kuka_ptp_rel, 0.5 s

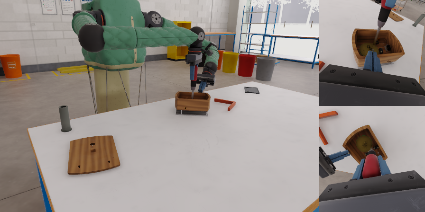R joints 84 18 -89 103 -96 91 -124, 684 120 204, 0 0 -100, 48 -88 0, 35. L joints 25 68 -48 124 -93 24 -29, 640 225 105, 44 -77 -46, -87 -50 0, 2. Torso joints 680. Camera 1578 -705 477, -78 53 -34, 56 83 1

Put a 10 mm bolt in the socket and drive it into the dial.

R: GRIP(0.9)
L: GRIP(0.2)
